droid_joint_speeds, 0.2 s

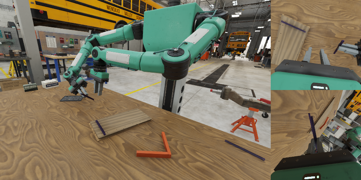R joints 66 61 -109 81 -8 55 103, 534 -298 866, 4 92 -38, -66 31 69, 9. L joints 63 -3 -83 81 -124 88 79, 520 -177 913, 11 -8 -99, -4 -100 8, 30. Torso joints 726. Base. Camera 883 384 1155, -74 -59 -33, -64 77 4

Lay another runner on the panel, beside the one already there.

[-0.15, -0.40, -0.01, -0.17, 0.71, 0.15, 0.76, 0.96, -0.03, 0.00, -0.02, -0.03, -0.02, -0.03, -0.01, 0.73, 0.022, 0.000, 0.000, 0.00]
